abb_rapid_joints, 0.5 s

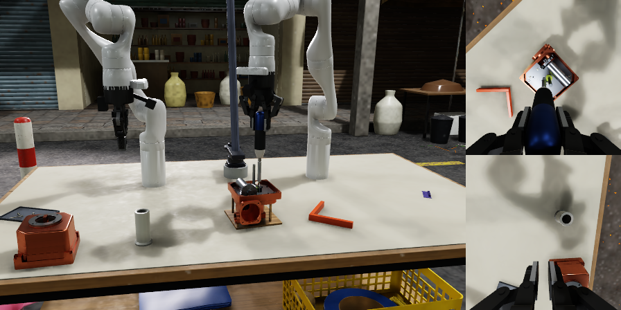R joints -49 35 -69 88 33 80 67, 491 -390 271, 0 0 -100, 100 0 0, 12. L joints 37 27 -8 73 4 79 -6, 439 0 301, 2 -1 -100, -62 -79 -1, 32. Camera 1592 -265 513, -96 15 -25, 16 99 0
T_ROB_R: MoveAbsJ [-49.3,35.3,-69.5,88.4,33.2,79.6,67.1], vmax, fine, tool0;
T_ROB_R: g_MoveTo 12.0;
T_ROB_L: MoveAbsJ [36.7,26.8,-7.5,73.1,4.0,79.3,-6.0], vmax, fine, tool0;
T_ROB_L: g_MoveTo 32.0;

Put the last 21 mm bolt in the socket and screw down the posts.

T_ROB_R: g_MoveTo 11.4;
T_ROB_L: MoveAbsJ [36.6,27.1,-7.5,74.8,4.1,77.3,-6.0], vmax, fine, tool0;
T_ROB_L: g_MoveTo 0.4;
